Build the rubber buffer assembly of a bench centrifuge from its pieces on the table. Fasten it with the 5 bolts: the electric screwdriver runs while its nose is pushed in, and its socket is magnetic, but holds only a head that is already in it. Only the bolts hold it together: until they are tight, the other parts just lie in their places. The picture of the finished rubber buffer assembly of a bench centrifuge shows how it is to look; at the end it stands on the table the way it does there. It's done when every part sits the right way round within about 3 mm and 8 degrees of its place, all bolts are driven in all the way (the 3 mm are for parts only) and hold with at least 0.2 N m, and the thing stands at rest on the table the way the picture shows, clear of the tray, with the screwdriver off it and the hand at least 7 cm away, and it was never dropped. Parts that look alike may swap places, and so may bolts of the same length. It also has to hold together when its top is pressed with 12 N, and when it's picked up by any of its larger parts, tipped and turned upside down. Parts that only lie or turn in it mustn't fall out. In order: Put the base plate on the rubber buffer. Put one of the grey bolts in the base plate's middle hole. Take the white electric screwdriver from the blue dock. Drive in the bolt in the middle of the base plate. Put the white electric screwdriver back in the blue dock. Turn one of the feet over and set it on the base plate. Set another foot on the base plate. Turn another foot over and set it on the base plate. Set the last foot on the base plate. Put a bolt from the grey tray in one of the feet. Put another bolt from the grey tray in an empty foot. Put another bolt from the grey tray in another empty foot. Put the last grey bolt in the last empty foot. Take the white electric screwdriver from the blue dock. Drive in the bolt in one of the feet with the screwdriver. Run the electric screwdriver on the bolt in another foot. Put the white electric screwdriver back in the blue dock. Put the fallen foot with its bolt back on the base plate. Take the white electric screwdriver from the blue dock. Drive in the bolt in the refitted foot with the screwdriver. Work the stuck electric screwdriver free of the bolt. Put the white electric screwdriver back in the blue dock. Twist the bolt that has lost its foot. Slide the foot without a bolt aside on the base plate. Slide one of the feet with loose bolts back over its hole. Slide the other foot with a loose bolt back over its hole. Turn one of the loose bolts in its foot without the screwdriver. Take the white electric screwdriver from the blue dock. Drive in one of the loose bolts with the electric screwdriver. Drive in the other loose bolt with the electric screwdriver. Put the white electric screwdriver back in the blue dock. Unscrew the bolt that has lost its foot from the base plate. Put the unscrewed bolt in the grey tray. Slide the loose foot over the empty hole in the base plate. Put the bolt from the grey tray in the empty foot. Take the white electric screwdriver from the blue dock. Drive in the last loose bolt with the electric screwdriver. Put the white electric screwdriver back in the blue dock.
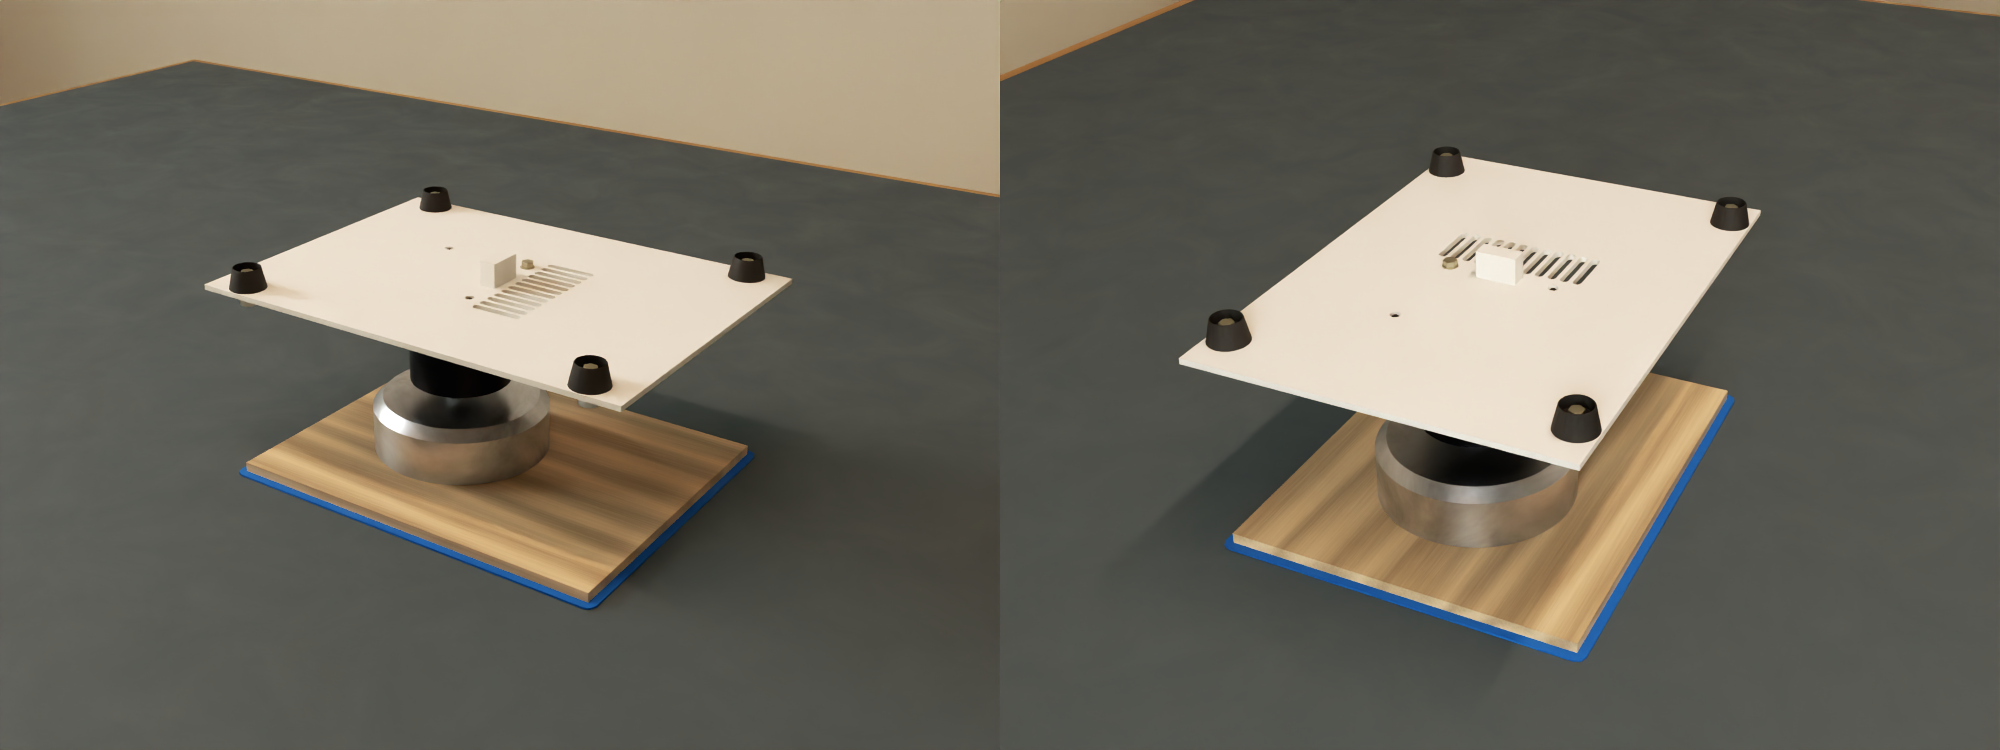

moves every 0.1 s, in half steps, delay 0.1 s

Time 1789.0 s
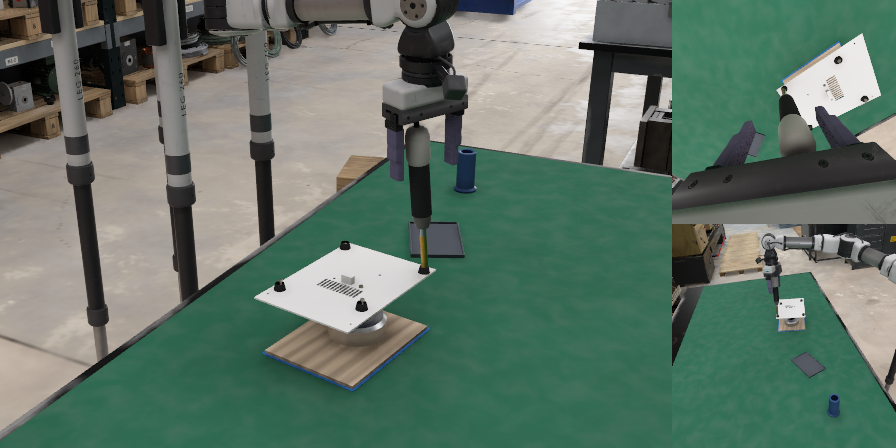C524 R527605529503600505417505445084e457557585

hold
hold
hold
hold
hold
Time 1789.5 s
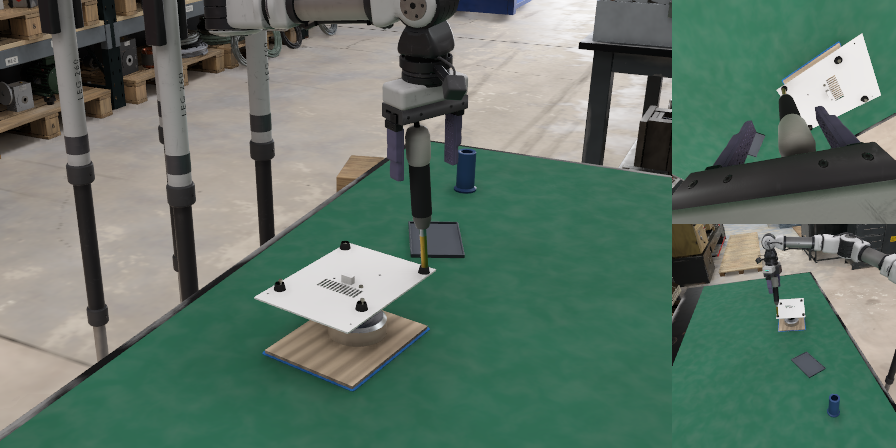C524 R527605529503600505417505445084e457557585

hold
hold
hold
hold
hold
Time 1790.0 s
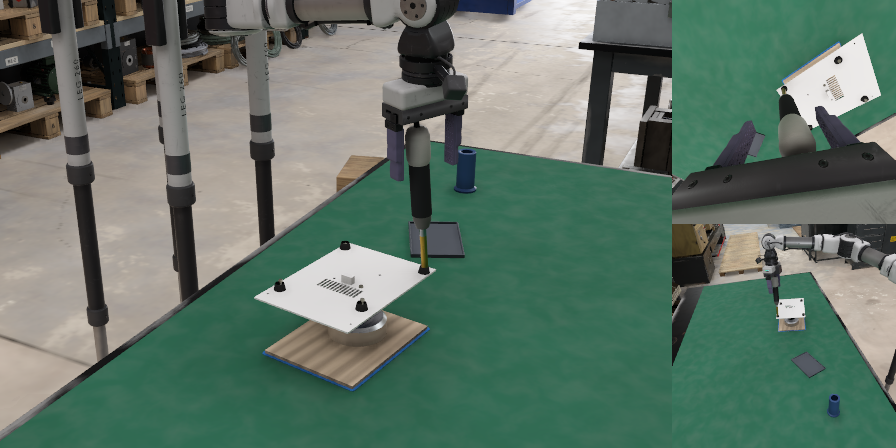C524 R527605529503600505417505445084e457557585

hold
hold
hold
hold
hold
